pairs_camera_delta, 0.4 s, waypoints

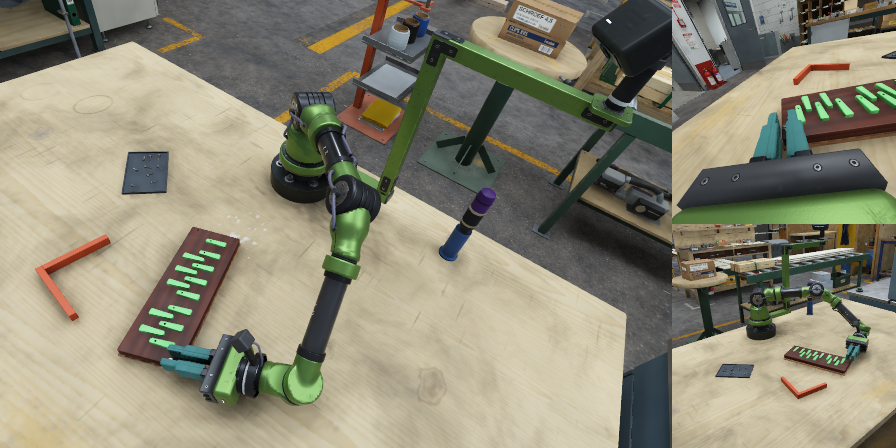R -271 224 629, -98 -14 12, 19 -72 67, 13. Camera 1460, 18 -64 -74

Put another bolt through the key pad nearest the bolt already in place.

position x=-3 y=-25 z=-2 rotation rx=-3.3 ry=+9.4 rz=+4.1 grip=+12
